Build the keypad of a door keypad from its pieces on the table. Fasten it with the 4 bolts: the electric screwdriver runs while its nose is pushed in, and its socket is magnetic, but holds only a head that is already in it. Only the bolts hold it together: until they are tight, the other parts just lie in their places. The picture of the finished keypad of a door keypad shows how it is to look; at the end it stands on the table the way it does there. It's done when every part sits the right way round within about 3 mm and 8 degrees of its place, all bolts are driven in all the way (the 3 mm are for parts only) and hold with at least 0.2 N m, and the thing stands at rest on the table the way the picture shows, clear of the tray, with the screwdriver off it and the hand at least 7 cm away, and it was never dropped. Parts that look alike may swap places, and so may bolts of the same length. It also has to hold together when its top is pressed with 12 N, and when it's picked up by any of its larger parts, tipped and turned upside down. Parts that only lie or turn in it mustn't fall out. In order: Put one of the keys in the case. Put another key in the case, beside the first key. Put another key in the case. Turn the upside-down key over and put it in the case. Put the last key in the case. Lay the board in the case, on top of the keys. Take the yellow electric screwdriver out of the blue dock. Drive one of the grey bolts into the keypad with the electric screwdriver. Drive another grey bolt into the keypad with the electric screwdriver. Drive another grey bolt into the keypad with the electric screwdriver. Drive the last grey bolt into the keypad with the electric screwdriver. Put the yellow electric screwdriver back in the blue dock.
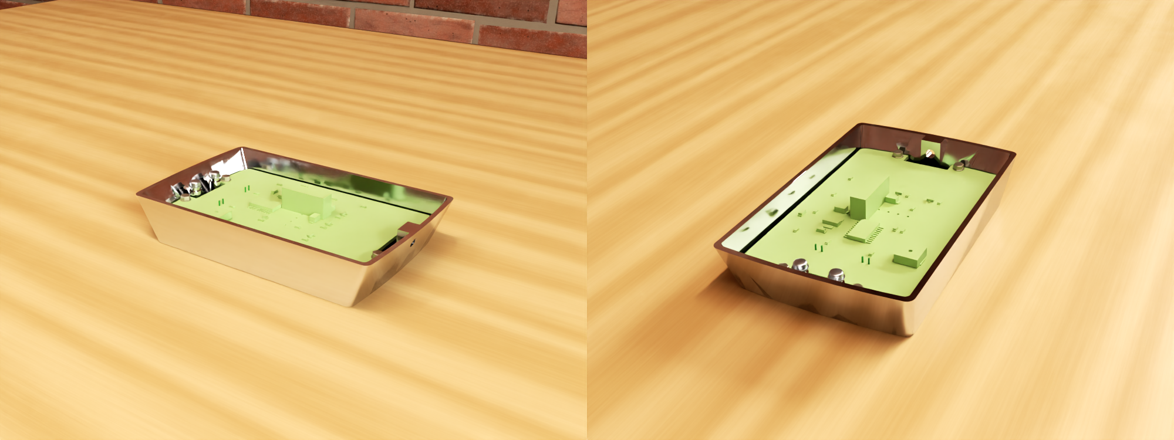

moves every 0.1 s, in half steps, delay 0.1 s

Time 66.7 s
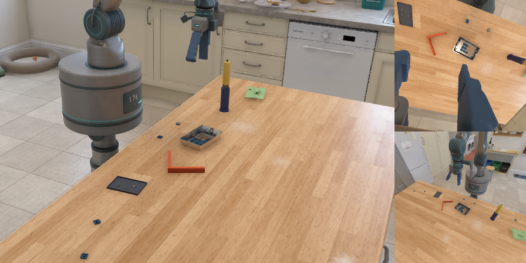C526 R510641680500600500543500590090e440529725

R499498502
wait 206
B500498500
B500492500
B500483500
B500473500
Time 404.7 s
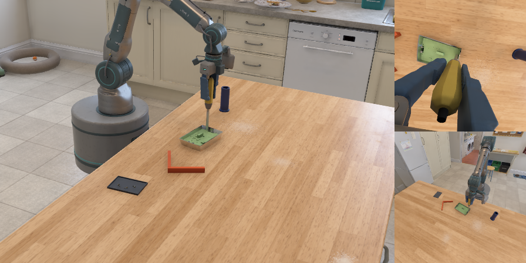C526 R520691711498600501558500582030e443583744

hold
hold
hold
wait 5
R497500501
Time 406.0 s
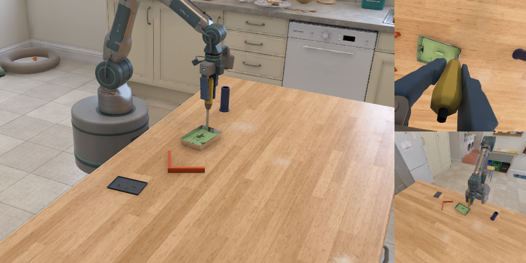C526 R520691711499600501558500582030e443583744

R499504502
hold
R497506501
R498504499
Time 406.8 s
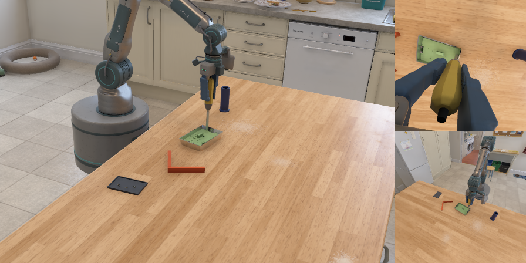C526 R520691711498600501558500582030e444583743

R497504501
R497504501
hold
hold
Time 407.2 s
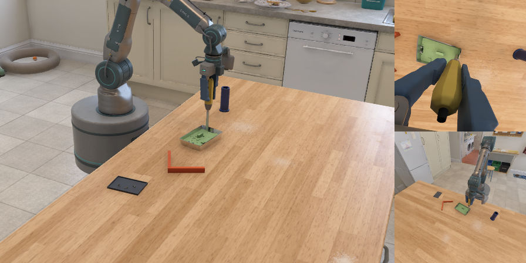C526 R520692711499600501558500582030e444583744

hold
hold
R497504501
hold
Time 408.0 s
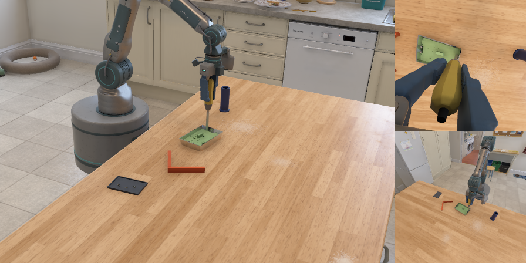C526 R520692711498600501558500582030e444583744

hold
hold
R497504501
hold
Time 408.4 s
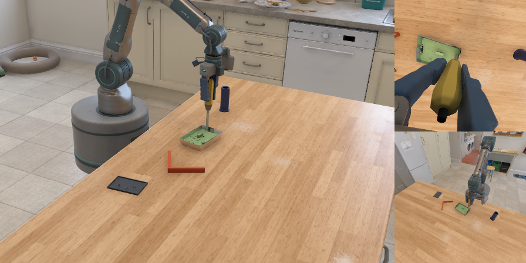C526 R520692711498600501558501582030e444583744

hold
hold
hold
R500504500
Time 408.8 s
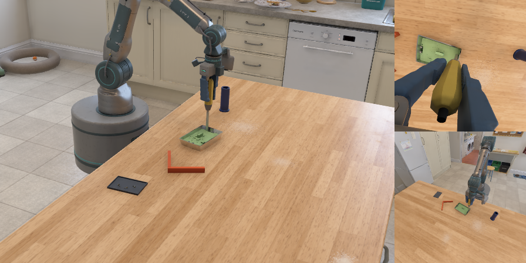C526 R520692711498600501558500582030e444583744

hold
hold
R497504501
hold
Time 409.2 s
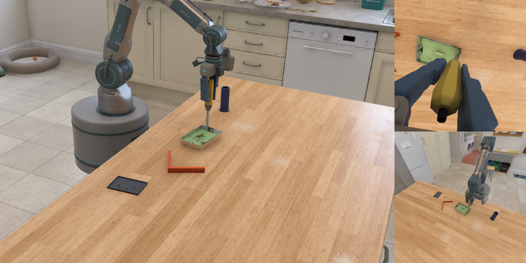C526 R520692711498600501558500582030e444583743

hold
hold
hold
hold
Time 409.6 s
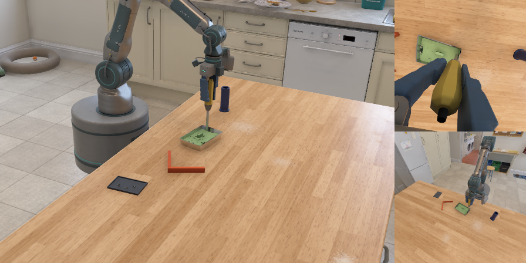C526 R520692711498600501558500582030e444583743

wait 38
R500502500
R499500497504500498500
R496500488510500495500
R489500479518500490500
R488502474525500487500
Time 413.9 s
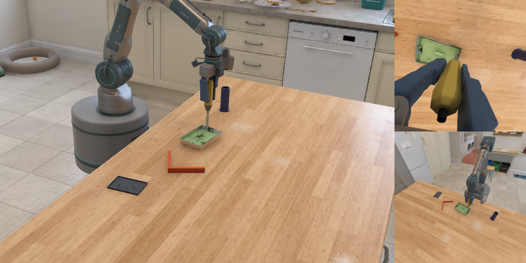C526 R519692709500600506558495582030e444583742

R487502471526502488500
R487504471526502488500
R488504474524500489500
R490504478520500491500
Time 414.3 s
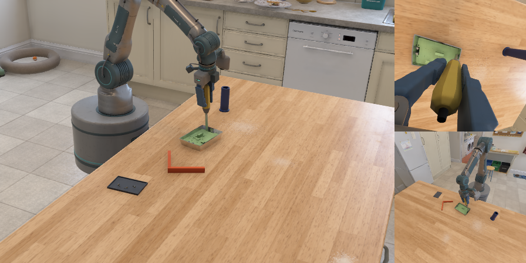C526 R517692703508596525557475578030e444584736

R495502485513500494500
R497496493
R498490503498500499500
R501480510492500502500
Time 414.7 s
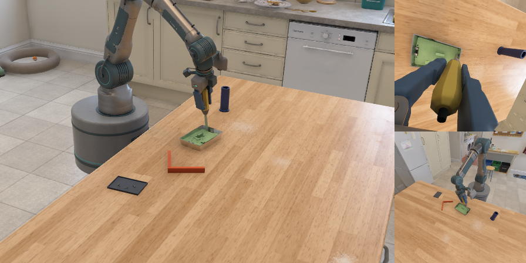C526 R516692700510594533556467576030e445586731

R504468517486500503500
R507460523482500506500
R503462521481500507500
R495474504488502504500
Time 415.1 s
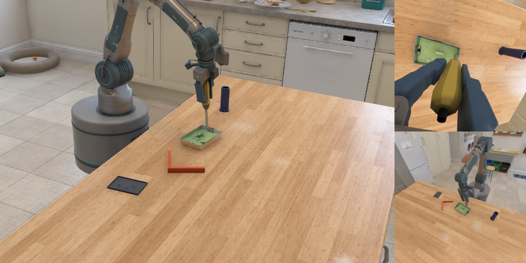C526 R517686703507597524557477579030e442584737

R482486479496506502500
R464494452500514504500
R451494434497518505500
R443494422497520505500
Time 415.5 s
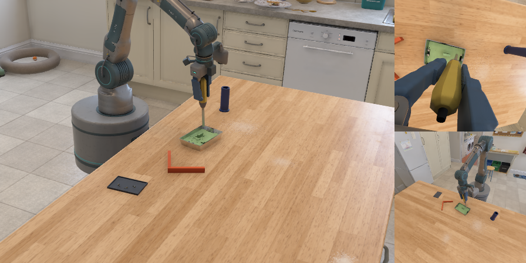C526 R512684697506598520563481576030e440583738

R437494416496522507500
R438496410496522507500
R438498410494522506500
R437498411494522506500
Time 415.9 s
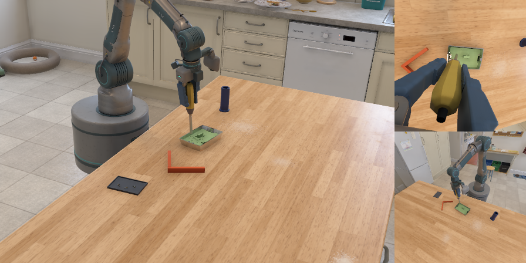C526 R501684679505598517574485565030e438583733

R436500413494522506500
R438500414494522506500
R439498413494522506500
R437496411494524506500
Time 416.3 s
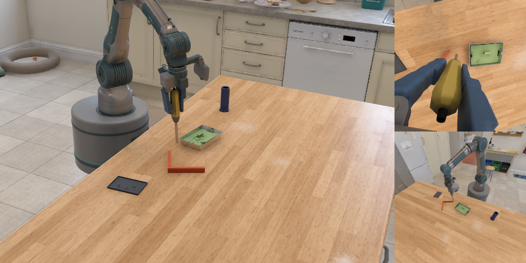C526 R488684661504599513584489553030e437585727

R436496410494524506500
R435496412494522506500
R435494412494522506500
R434494414494522506500
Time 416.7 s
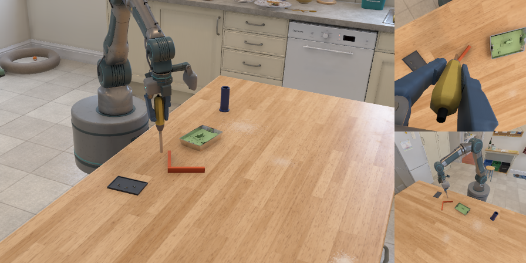C526 R475684642503599510592493539030e435588718

R434496414493522503500
R435496415493522503500
R434496417493522503500
R434496417494524506500
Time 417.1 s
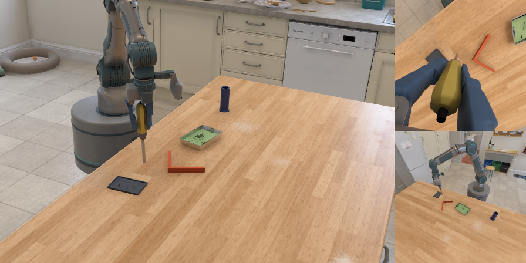C526 R462684623502600506597496524030e433592708

R434498417494524506500
R438502421493522503500
R448508432494518501500
R462516451494514501500
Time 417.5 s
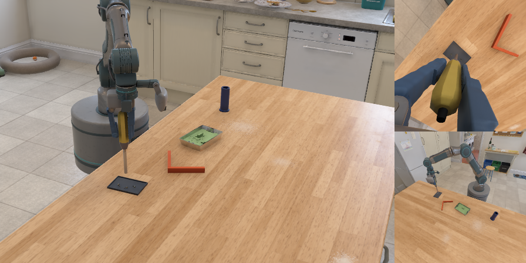C526 R449685606501600503600499507030e430598696

R479522470496508502500
R491520488
R497514498
hold
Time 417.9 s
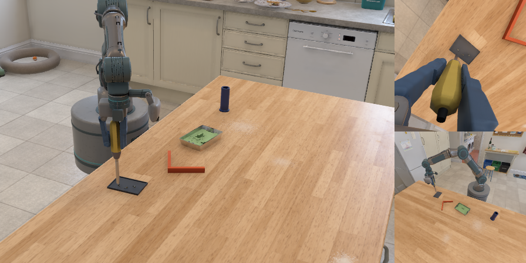C526 R445690600500600501600500502030e429603691

hold
R501494503
hold
hold
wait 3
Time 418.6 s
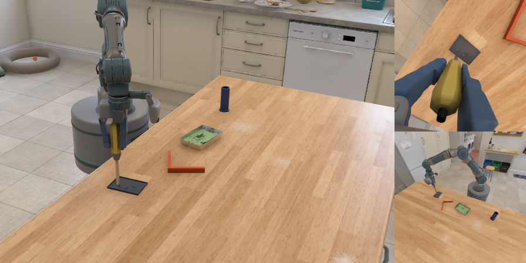C526 R445690600500600501600500502030e429603690

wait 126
R499496506499502502500
R500500514499504502500
R500504523500506500500
R499508528500506500500
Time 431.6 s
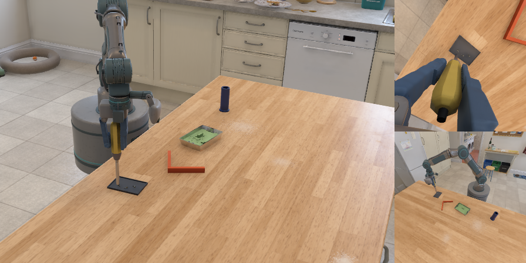C526 R445691602500600501600500501030e429602691

R498510522500506500500
R499508513
R500504504
hold
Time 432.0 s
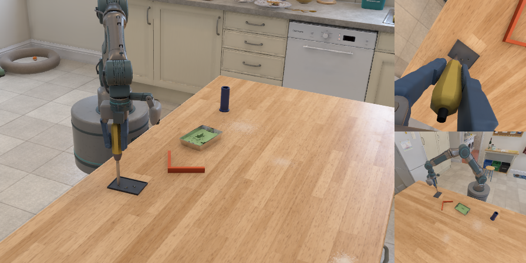C526 R445694605500600501600500497030e429600694

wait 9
R499498502
R499500502
hold
R499496502
hold
hold
R500496504
hold
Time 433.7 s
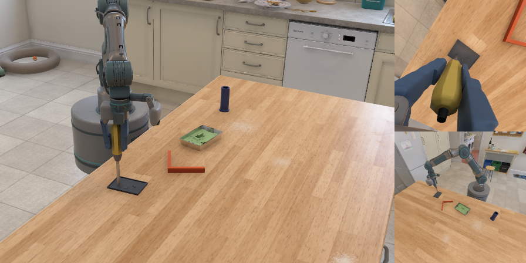C526 R445694605500600501600500497030e429601693

hold
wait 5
R498498503
R498500503
hold
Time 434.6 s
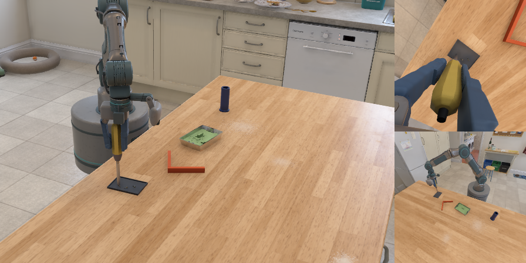C526 R445694605500600501600500497030e429600693

R504500505499494502500
R511500509499482502500
R517500511500472500500
R516500512501468498500
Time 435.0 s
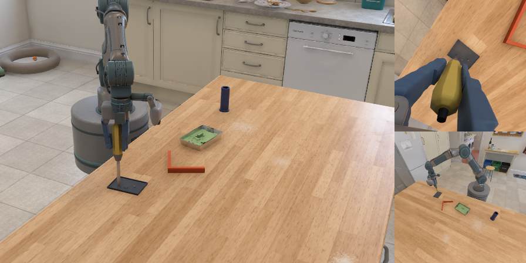C526 R446694605499600500600501503030e429600694

R514500511501468498500
R516498512501470498500
R518498513501470498500
R518500513501468498500
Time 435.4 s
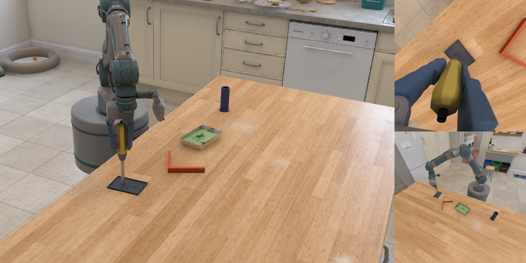C526 R449694607499600500597501525030e431599695

R516500512501468498500
R514498511501470498500
R513498510501470498500
R514496511500468500500
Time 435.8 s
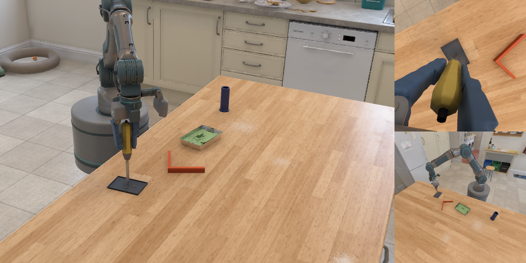C526 R453694609499600500589501546030e432599696

R514498511500468500500
R513498513501470498500
R511498512501470498500
R513498513501470498500
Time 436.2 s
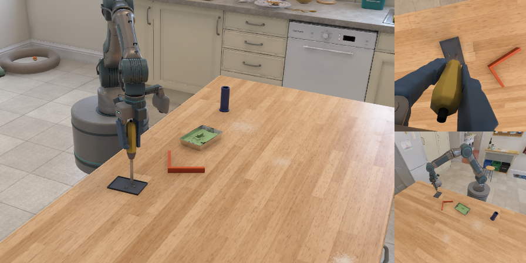C526 R456694611499600500576501565030e433598698

R514498511500468500500
R514498511500468500500
R513498510501470498500
R513498510501470498500
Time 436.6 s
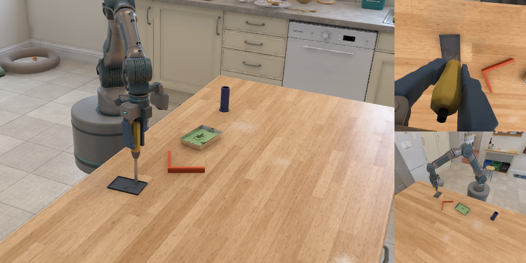C526 R458694613498600500560501580030e434597699

R511498509501476498500
hold
R501494503
R499486502
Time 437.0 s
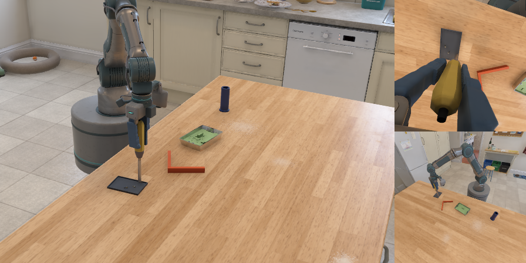C526 R460694614498600500546501589030e435597700

R493482500500502493500
R481484500500506486500
R464492501501512475500
R447498502502518463500
